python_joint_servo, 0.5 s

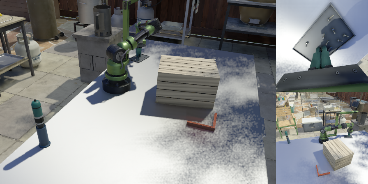R joints -56 67 67 86 -88 83 -22, -38 490 15, 0 0 -100, -76 -65 0, 6. Camera 542 -1176 745, -28 81 -51, 94 34 3
arm.servo_j([-0.969, 1.172, 1.166, 1.504, -1.539, 1.455, -0.386])
arm.gripper.move(0.006)

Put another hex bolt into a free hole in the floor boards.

arm.servo_j([-0.967, 1.151, 1.173, 1.502, -1.523, 1.472, -0.401])
arm.gripper.move(0.000)
